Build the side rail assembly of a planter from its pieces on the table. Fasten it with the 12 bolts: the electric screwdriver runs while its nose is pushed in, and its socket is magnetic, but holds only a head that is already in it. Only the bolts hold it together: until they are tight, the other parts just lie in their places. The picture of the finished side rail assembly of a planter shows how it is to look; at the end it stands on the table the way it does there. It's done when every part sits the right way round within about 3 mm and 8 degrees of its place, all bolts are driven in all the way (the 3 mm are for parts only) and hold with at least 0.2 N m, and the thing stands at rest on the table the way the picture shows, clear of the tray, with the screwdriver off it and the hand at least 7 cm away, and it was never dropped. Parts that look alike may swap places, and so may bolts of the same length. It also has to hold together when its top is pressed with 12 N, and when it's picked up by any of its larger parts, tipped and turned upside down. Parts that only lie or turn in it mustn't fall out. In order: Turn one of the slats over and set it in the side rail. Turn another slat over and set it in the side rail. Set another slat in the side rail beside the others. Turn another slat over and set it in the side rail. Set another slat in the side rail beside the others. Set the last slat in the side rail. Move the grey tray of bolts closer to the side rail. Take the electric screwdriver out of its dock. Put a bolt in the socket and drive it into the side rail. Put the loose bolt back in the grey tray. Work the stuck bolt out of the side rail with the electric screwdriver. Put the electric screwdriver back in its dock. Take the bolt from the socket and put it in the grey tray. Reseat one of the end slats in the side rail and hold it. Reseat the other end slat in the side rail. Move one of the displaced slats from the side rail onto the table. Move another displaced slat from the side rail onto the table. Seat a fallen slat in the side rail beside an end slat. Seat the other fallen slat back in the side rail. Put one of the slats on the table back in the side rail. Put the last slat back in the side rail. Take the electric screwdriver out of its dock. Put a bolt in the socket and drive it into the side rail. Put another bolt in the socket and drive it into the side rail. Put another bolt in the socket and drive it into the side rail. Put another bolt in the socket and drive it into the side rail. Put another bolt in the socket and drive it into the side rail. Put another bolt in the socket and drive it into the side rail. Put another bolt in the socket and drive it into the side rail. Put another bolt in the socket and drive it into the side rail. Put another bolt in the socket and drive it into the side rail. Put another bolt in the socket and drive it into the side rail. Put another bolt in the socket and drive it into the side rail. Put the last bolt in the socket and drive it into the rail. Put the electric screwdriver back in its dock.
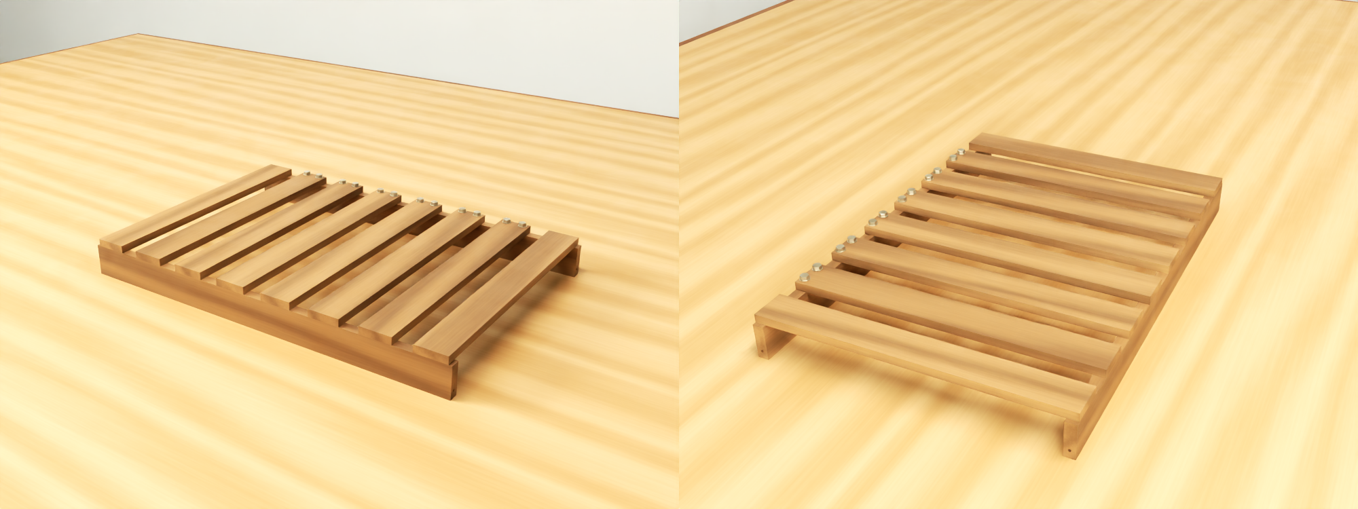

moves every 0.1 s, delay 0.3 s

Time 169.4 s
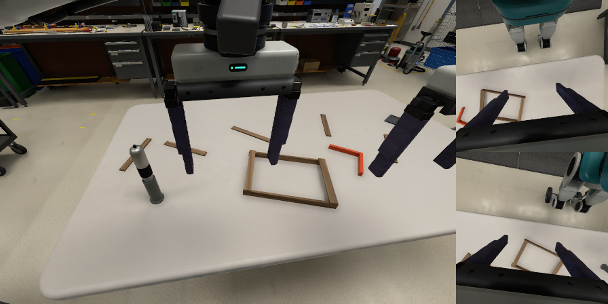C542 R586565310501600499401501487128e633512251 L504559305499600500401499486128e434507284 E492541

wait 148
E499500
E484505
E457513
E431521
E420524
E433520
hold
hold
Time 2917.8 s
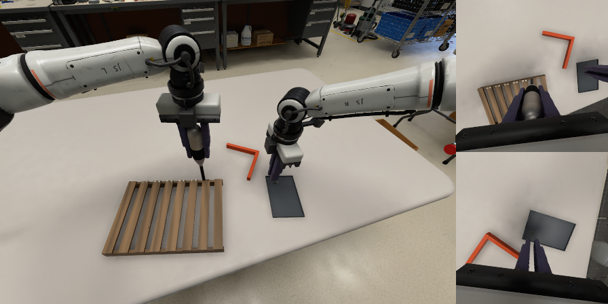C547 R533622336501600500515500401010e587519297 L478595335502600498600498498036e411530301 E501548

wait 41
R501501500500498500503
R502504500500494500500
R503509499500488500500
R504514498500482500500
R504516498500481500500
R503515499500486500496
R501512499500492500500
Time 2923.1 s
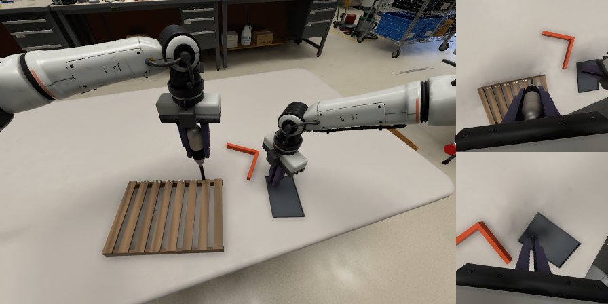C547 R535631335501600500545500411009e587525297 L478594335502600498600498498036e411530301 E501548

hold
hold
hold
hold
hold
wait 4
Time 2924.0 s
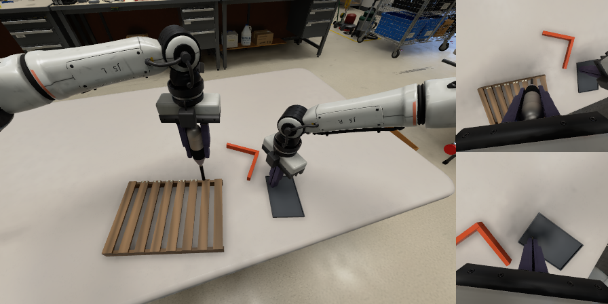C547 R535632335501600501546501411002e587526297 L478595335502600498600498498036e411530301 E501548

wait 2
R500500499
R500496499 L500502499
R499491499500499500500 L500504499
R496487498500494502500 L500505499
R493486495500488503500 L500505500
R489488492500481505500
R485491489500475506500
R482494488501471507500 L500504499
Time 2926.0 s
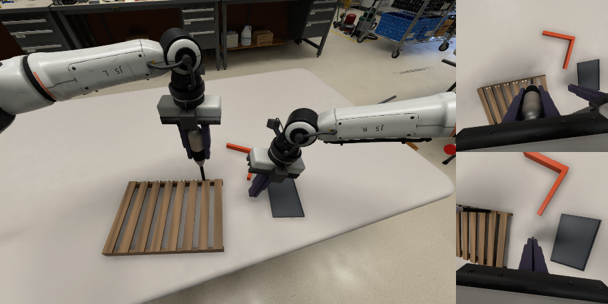C547 R516622320471596500595529509002e597527293 L479595335502600499600498498036e412530301 E501548

R482496486511471508500
R480496487512471508500
R480496487513472509500
R481496487514472509500 L500504500
R481496487516473509500
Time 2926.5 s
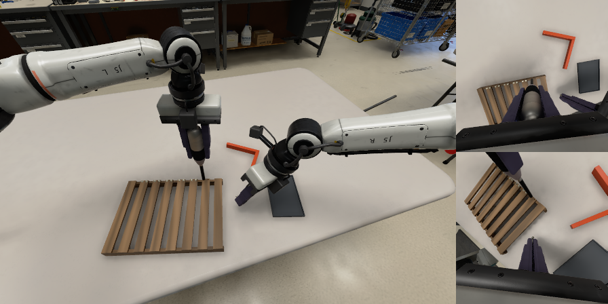C547 R506619312457590499569534564002e600530291 L479595335502600499600498498036e411530301 E501548

R481496487516474509500e500505500
R482496487516474508500 Le499499500
R485500488515478507500e499507500
R487504490513483506500 L499504500
R492510494508489504500
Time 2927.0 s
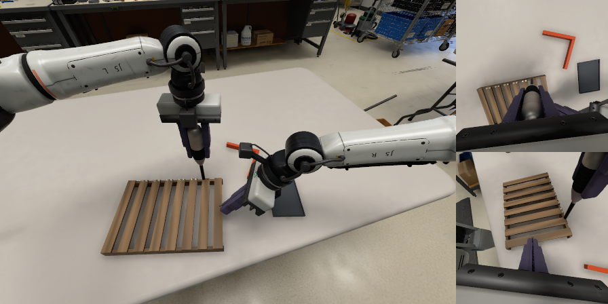C547 R496617306443582498522518596002e601534291 L479595335502600499600498498036e412530301 E501548

R496513497504494502500
R499514499501497501500 L500504499
R501512500
R501510500500500500500 L500504500
R500508500
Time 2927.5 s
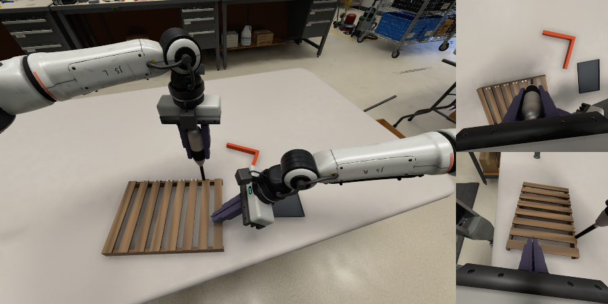C547 R491622302438578497497502600002e600539291 L478595335502600498600498498036e412530301 E501548

R501509500
R501510500
hold
hold
L499504500
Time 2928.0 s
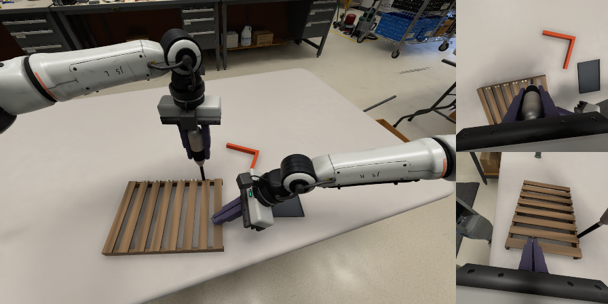C547 R491624302437577497496501600002e600542291 L478596335502600499600498498036e412530301 E501548

hold
hold
L500504500
hold
hold
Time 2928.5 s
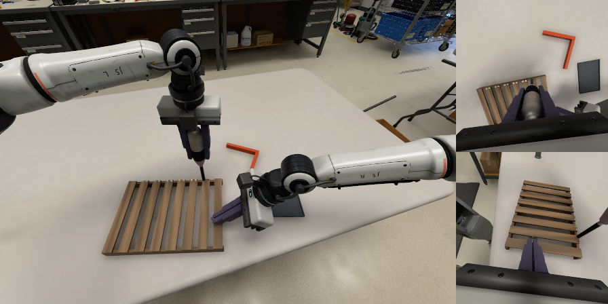C547 R491624302436577497496501600002e600542291 L478596335502600499600498498036e411531301 E501548

hold
hold
hold
hold
L500504500
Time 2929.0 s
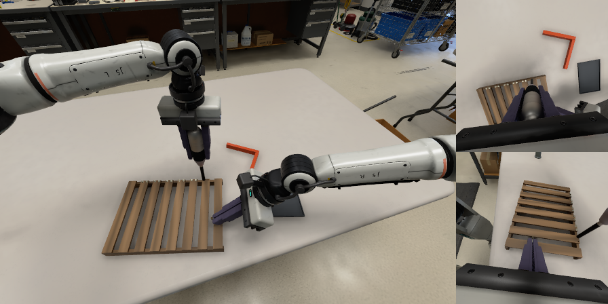C547 R491624302436577497496501600002e600542291 L478596335502600499600498498036e412531301 E501548

hold
hold
L500504500
hold
L500505500
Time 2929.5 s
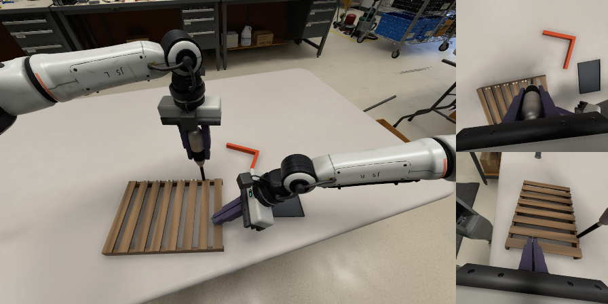C547 R491624302436577497496501600002e600542291 L478596335502600499600498498036e412531301 E501548

hold
hold
L499505500
hold
hold
L500505500
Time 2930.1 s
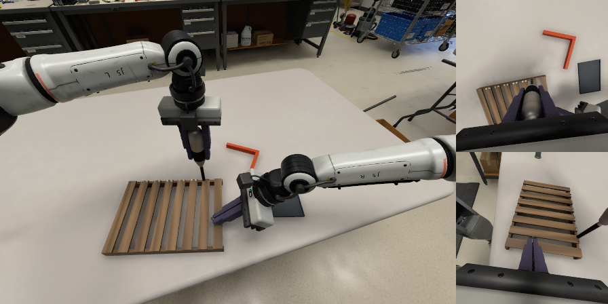C547 R491624302436577497496501600002e600542291 L478596335502600499600498498036e412531302 E501548

hold
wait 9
L499504500
L499501500
L499498500
L497498500499500498500
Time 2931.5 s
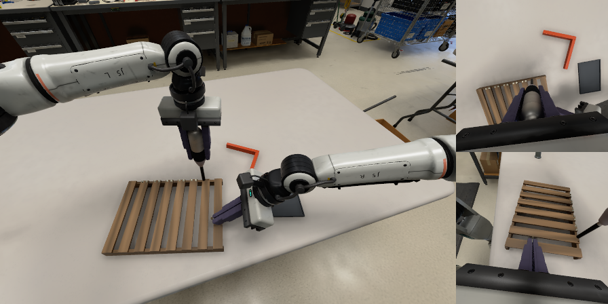C547 R491624302436577497496501600002e600542291 L478596335502600499600498498036e412531302 E501548

L495499500499500495500
L492499500499500493500
L492499500499500493500
hold
L499499500
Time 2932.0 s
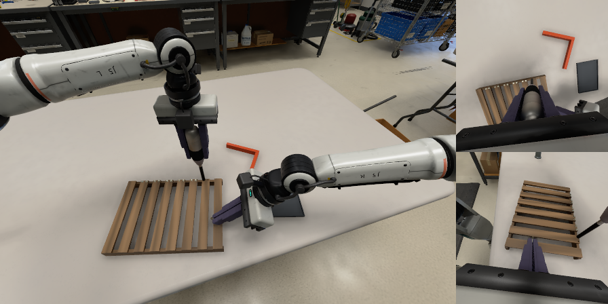C547 R491624302436577497496501600002e600542291 L477595335506600499600494498036e408531300 E501548

hold
hold
hold
hold
hold
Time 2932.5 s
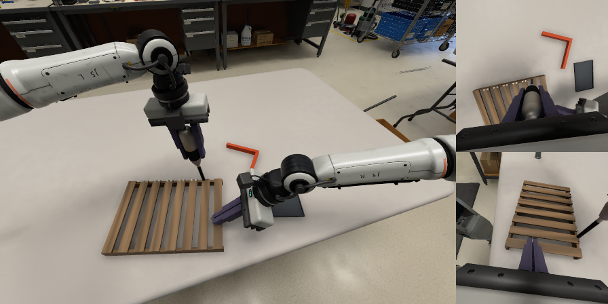C547 R491624302436577497496501600002e600542291 L475595335512599499599488499036e403532298 E501548

hold
hold
hold
hold
R501510500
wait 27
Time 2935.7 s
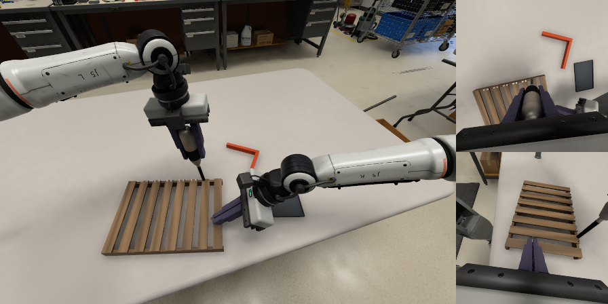C547 R491624302436577497496501600002e600542291 L475595335512599499599488499036e404532298 E501548

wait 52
L499499500499500499500
L497500500499501496500
L493500500499501493500
L488502500499500488500
L484503500498500484500
L484503500498500484500
L487502500499500487500
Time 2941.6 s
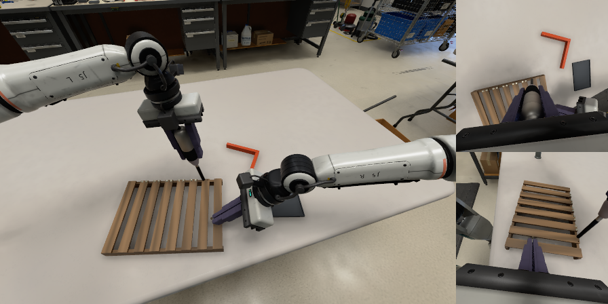C547 R490624302436577497496501600002e600542291 L473596335519598499598481498036e400534296 E501548

R501508500 L493497500499500493500
R501506500 L499492501499500497500
R501504500 L500483506500500497500
R501501500 L499474510500500494500
R500498500 L498469513500500490500
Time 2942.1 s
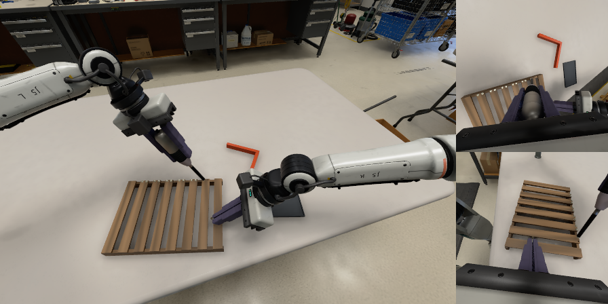C547 R491624302437577497496501600002e600542291 L467596335541591498591459499036e386540285 E501548

R500495500 L498469515501500487500
R500492500 L498475513501500489500e495497496
R500491501e502494500 L499483510501499492500
R500489507500500502500 L500490505
R500487515500501504500 L500496502
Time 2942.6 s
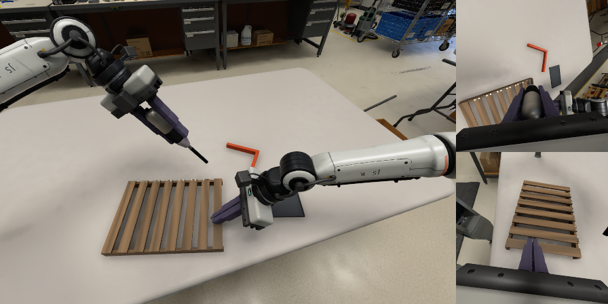C547 R491623302438578497497502600002e600541291 L467583340554584498584446498036e385538284 E501548

R501491524500501507500 L500501500500500500500
R500493534500502509500
R499496541500502511500
R500497545501502512500
R501498547501502513500
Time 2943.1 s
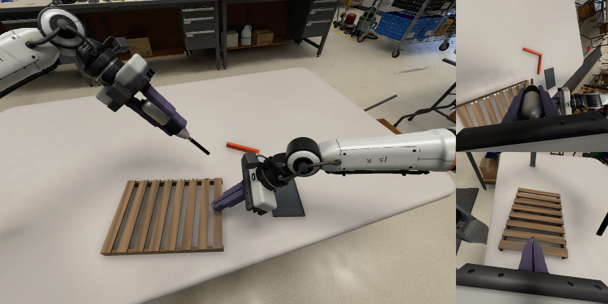C547 R491616310432573497498502600002e602540290 L466578343560580499580440498036e384536284 E501548

R501498546501502513500
R499496542501502512500
R497494538501502510500
R496494529500502507500
R495493518500501505500
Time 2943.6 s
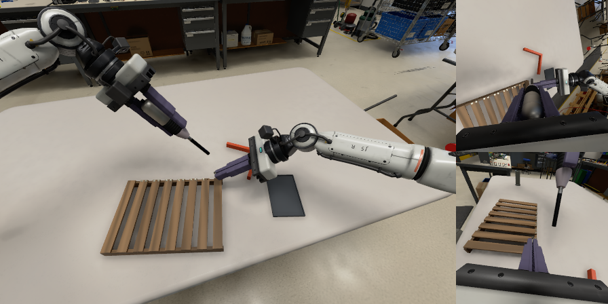C547 R490615332418557499500502600002e601556286 L466578343560580499580440498036e384536284 E501548

R496494509
R497495503
R498497501
R499499500
hold
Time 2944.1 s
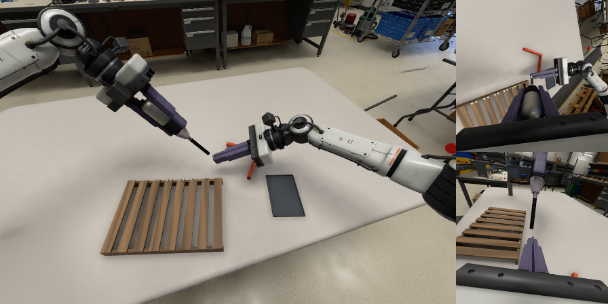C547 R488612346411547501502502600002e594562288 L466578343560580499580440498036e384536284 E501548

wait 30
R500499499
R499498497
R498496496
R498494496
R497493496
R497494497e501494501
